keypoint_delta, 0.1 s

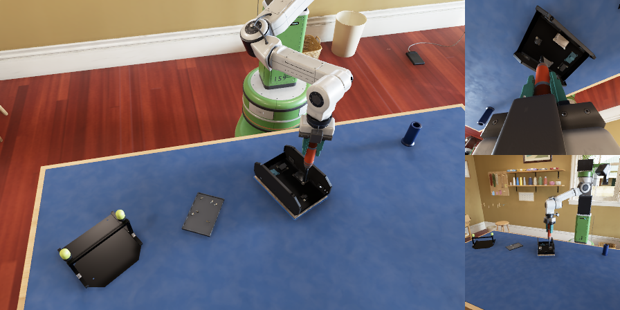R 243 861 773, 0 100 0, -99 0 16, 30. Base. Camera 1819, 0 75 66, 100 0 0

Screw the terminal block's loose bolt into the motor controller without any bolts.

R501500505469500506529499497 B500500500
